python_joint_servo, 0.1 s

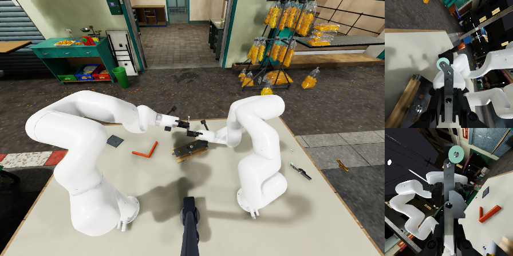R joints 23 35 -16 135 105 115 -107, 421 -31 165, 0 95 31, 50 27 -83, 14. L joints 60 12 -45 131 93 72 -75, 464 2 202, -3 -94 -34, -49 -28 83, 27. Camera -82 -6 805, 65 -5 -76, -8 -100 0
right.servo_j([0.398, 0.617, -0.278, 2.364, 1.838, 2.003, -1.865])
right.gripper.move(0.014)
left.servo_j([1.049, 0.210, -0.782, 2.290, 1.619, 1.265, -1.315])
left.gripper.move(0.027)

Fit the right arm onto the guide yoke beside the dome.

right.servo_j([0.398, 0.617, -0.278, 2.364, 1.837, 2.003, -1.866])
right.gripper.move(0.008)
left.servo_j([1.051, 0.214, -0.778, 2.286, 1.626, 1.261, -1.315])
